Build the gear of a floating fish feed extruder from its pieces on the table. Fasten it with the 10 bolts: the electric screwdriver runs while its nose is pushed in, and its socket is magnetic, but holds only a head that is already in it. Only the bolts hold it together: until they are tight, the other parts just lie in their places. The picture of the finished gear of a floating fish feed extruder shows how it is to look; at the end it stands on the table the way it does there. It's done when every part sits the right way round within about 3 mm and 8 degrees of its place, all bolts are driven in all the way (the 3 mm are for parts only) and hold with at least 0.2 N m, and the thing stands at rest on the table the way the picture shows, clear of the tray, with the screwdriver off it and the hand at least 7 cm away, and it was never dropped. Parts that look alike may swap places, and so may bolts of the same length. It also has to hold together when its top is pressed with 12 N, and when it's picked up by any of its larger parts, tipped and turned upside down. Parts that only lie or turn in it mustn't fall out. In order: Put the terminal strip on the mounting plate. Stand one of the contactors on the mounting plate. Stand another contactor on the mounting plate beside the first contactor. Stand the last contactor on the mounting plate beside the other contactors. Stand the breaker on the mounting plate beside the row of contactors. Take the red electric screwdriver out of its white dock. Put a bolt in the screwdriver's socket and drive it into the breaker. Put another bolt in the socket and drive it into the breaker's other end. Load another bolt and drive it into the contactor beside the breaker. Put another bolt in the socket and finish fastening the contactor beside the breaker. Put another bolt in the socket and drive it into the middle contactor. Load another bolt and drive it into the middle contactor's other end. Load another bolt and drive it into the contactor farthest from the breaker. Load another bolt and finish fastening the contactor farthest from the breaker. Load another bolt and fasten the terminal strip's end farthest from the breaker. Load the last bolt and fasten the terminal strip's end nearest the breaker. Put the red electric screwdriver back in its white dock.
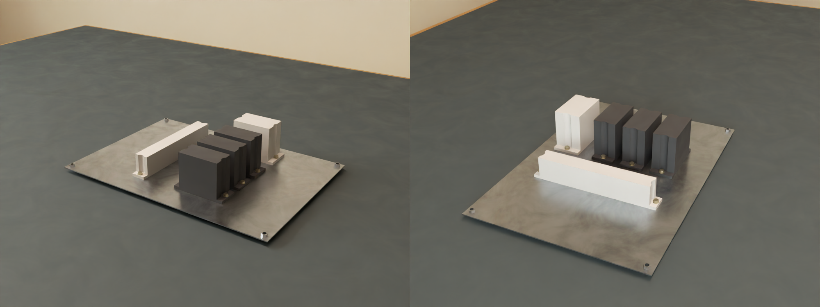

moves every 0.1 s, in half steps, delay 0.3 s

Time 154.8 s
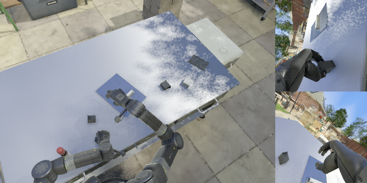C560 R477744380471591530435459564031t515524624i524570625m506570625r490541566l478539559e561759324 L458796336455589506486499401025t515474624i524434626m506434625r490460565l479461558e402750282

Lt501485496m500508497r500500497l500500498
Ll500500498
Lr500499497l500499498
Ll500499498
hold
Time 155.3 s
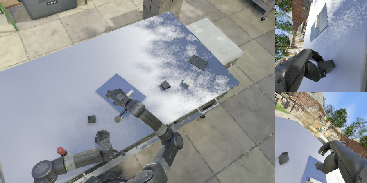C560 R477744380471591530435459564031t515524624i524570625m506570625r490541566l478539559e561759324 L458796336455589506486500401024t515474624i524434626m507435625r490460559l479461554e402750282

Lr499499499l500499499
Lr499499499
hold
Lr500499499l500499499
hold
Lr500499499
hold
hold
Lt500485496
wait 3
